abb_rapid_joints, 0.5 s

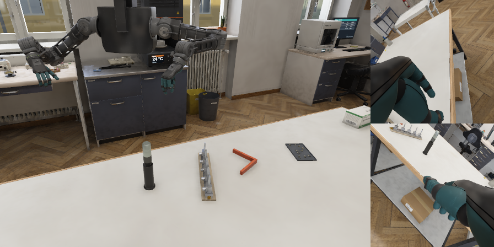R joints -2 53 10 122 -105 80 157, 439 -330 272, 0 0 -100, 70 72 0, 0, tips 64 95 80, 23 80 105, 5 84 111, -13 78 106. L joints -18 81 11 126 80 -53 -2, 441 329 273, 0 0 -100, -82 57 0, 15, tips 15 -26 124, 15 -68 125, 6 -43 74, -10 -41 66. Torso joints 417. Base. Camera 1569 521 685, -88 -8 -46, -10 99 1
T_ROB_R: MoveAbsJ [-1.8,52.5,10.0,121.9,-105.4,80.2,157.1], vmax, fine, tool0;
T_ROB_R: g_MoveTo 0.0;
T_ROB_R: Set_thumb [64.3,95.1,80.1];
T_ROB_R: Set_index [23.0,80.2,104.9];
T_ROB_R: Set_middle [5.0,84.0,111.0];
T_ROB_R: Set_ring [-13.2,78.4,106.0];
T_ROB_L: MoveAbsJ [-17.8,80.6,11.3,125.7,79.9,-52.7,-1.7], vmax, fine, tool0;
T_ROB_L: g_MoveTo 14.7;
T_ROB_L: Set_thumb [15.2,-25.9,124.4];
T_ROB_L: Set_index [15.3,-67.7,125.2];
T_ROB_L: Set_middle [6.4,-43.5,73.8];
T_ROB_L: Set_ring [-10.0,-40.6,66.0];
Set_torso [416.5];
Set_base [0.0,0.0,0.0];

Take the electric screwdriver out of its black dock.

T_ROB_R: MoveAbsJ [-1.8,52.6,10.1,121.8,-105.4,80.2,157.0], vmax, fine, tool0;
T_ROB_R: Set_thumb [63.9,94.8,80.5];
T_ROB_R: Set_middle [5.0,84.1,110.9];
T_ROB_R: Set_ring [-13.2,78.5,105.9];
T_ROB_L: MoveAbsJ [-17.6,80.9,10.9,125.8,79.9,-52.5,-1.5], vmax, fine, tool0;
T_ROB_L: g_MoveTo 14.8;
T_ROB_L: Set_thumb [15.3,-25.3,124.3];
T_ROB_L: Set_index [15.3,-67.4,125.2];
T_ROB_L: Set_middle [6.3,-43.5,74.0];
T_ROB_L: Set_ring [-9.9,-40.6,66.1];
Set_base [124.4,70.8,9.9];
